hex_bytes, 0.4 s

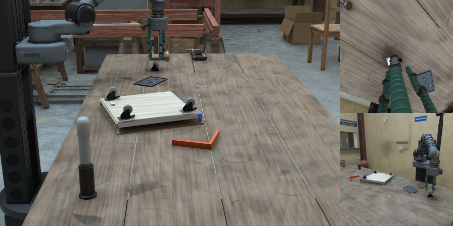R -65 573 2522, -1 100 0, 99 1 -15, 57. Base. Camera 649, 0 33 94, 100 1 0

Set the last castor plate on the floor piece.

8108049558017F97E98EE800800800
